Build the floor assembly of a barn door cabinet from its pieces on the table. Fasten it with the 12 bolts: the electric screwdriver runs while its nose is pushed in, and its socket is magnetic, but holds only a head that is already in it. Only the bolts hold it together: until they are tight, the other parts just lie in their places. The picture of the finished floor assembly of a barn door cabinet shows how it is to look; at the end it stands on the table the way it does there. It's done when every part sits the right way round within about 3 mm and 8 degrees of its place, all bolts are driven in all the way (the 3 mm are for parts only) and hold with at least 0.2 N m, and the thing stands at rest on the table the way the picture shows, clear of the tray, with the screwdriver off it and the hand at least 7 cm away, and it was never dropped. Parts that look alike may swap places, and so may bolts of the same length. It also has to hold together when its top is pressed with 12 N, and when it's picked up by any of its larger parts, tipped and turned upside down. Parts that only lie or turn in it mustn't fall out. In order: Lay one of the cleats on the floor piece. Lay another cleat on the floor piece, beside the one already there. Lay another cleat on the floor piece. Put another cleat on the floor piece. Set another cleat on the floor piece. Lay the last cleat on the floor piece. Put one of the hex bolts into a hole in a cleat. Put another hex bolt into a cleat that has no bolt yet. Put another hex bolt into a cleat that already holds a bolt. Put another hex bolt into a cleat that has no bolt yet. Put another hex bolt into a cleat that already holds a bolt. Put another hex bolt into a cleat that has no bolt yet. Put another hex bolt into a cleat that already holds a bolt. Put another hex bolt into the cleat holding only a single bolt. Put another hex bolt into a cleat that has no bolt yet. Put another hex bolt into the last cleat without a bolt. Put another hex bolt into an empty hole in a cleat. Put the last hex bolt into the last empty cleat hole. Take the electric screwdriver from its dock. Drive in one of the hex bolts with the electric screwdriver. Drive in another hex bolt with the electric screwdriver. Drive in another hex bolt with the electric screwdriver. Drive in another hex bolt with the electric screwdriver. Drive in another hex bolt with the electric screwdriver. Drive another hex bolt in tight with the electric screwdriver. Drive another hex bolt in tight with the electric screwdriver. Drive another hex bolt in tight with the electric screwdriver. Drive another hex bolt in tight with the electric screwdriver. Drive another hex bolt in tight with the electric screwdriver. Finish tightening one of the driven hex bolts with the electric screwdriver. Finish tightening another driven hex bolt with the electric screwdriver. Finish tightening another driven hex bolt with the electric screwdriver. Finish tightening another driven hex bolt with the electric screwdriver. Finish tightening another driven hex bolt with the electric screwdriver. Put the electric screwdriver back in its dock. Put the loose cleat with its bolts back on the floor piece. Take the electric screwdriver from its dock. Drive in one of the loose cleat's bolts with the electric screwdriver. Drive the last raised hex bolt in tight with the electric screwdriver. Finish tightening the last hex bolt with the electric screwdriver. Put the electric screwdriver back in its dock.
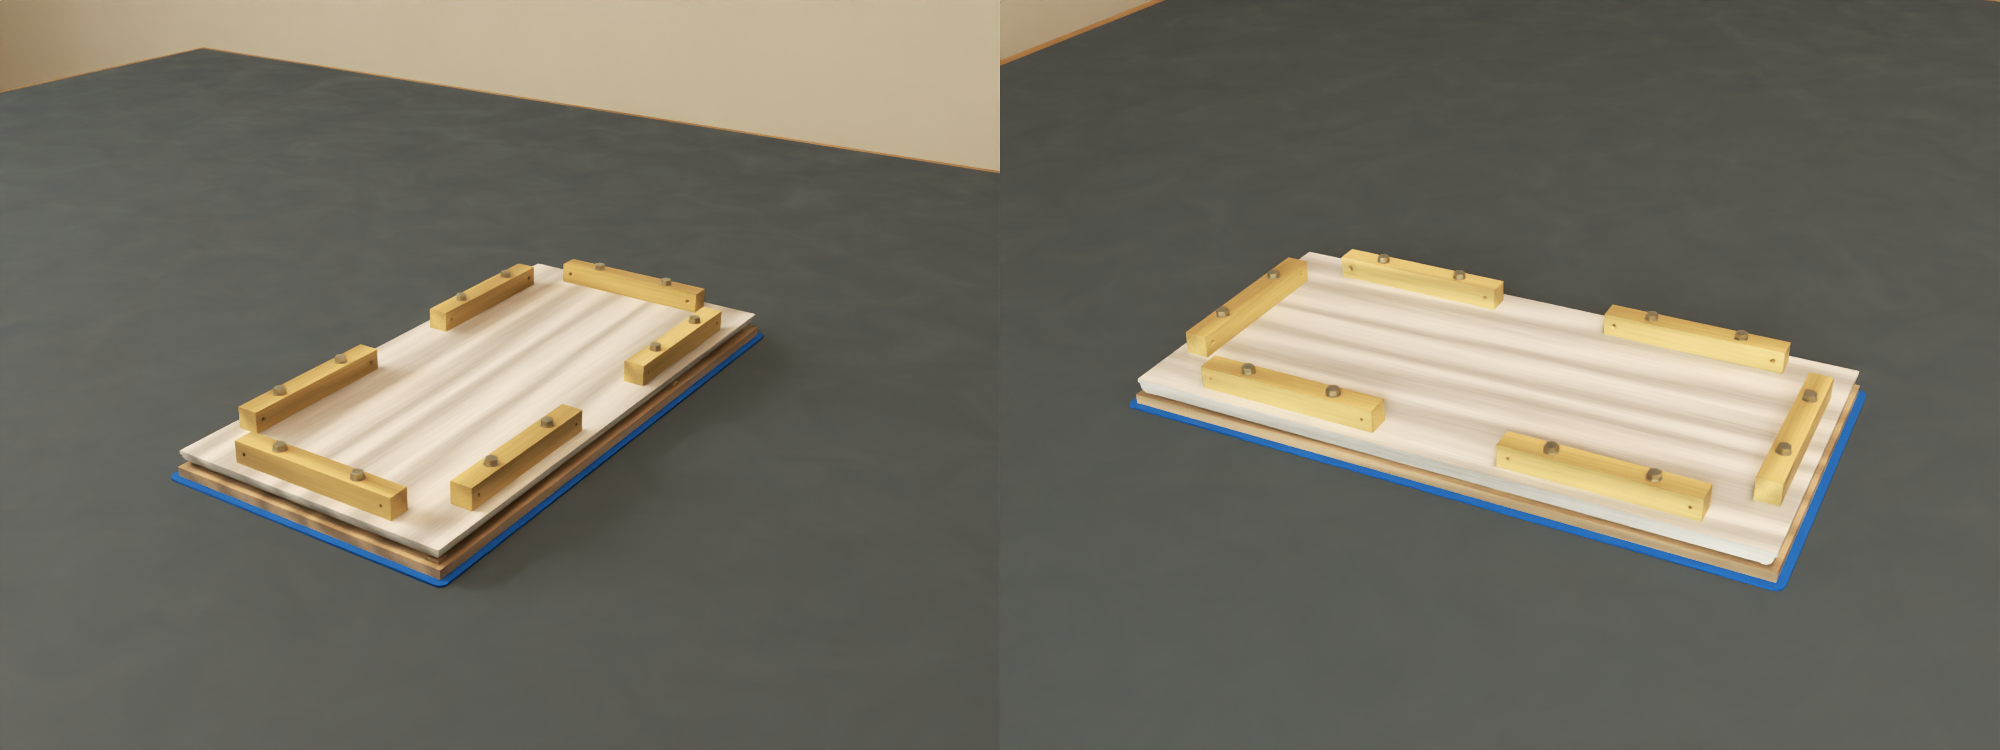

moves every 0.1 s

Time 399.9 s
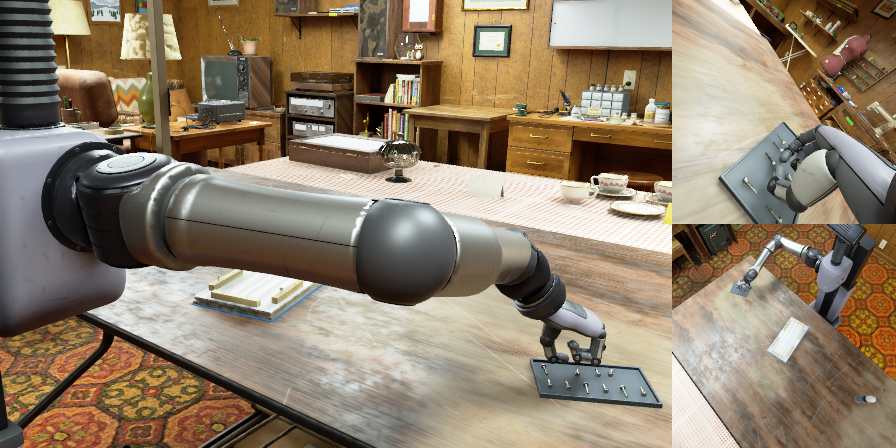C516 R579600447507599515600494494000t514530591i515549592m505536562r492534555e513538379

R511504493509520499500
R507502495507516498500
R503501497505511499500
hold
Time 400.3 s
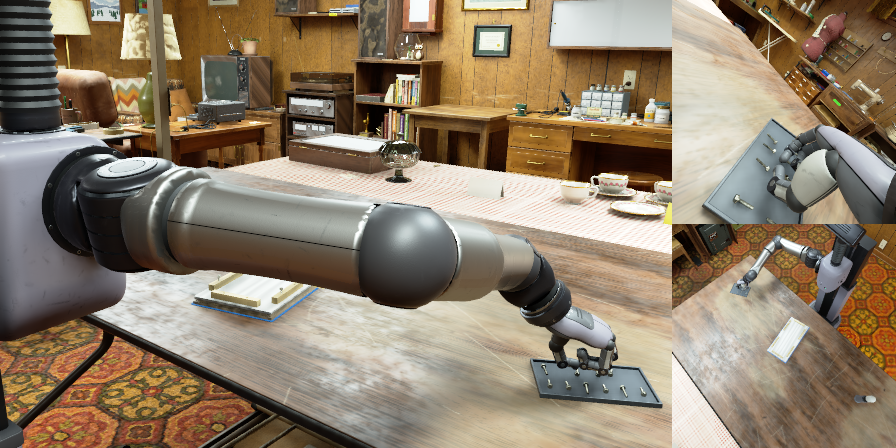C516 R582601445512597521597494477000t514530591i515549592m505536562r492534555e513539380

hold
hold
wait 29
R499499500500501499500
R499500502500503499500
